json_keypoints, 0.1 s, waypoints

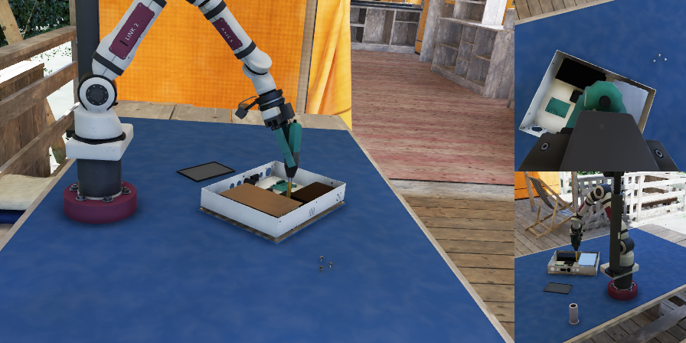R 461 26 143, 42 -20 -88, -40 -92 1, 34. Camera 283 -1167 557, 7 93 -35, 100 -5 8
{"arm": {"points": [409.9, 50.0, 249.3, 471.5, 51.1, 142.9, 449.9, 1.6, 143.5]}}

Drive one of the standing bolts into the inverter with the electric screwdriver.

{"arm": {"points": [410.6, 49.3, 249.6, 464.9, 34.6, 143.1, 456.8, 16.1, 143.4]}}
